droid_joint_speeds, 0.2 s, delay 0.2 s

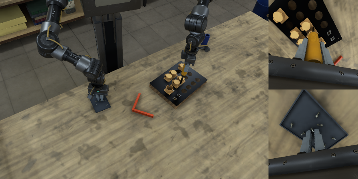R joints 74 25 -103 83 -69 -12 -6, 522 -206 17, 0 0 -100, -45 -90 0, 9. L joints 106 30 -126 87 -63 15 31, 582 298 199, 0 0 -100, 91 -42 0, 30. Torso joints 774. Base. Camera 1242 -256 1047, -56 21 -80, 31 95 3

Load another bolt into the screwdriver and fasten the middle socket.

[-0.01, 0.00, 0.00, -0.01, 0.01, 0.00, -0.01, 0.92, 0.00, 0.00, 0.00, -0.01, 0.00, 0.00, 0.00, 1.00, -0.001, 0.000, 0.000, 0.00]
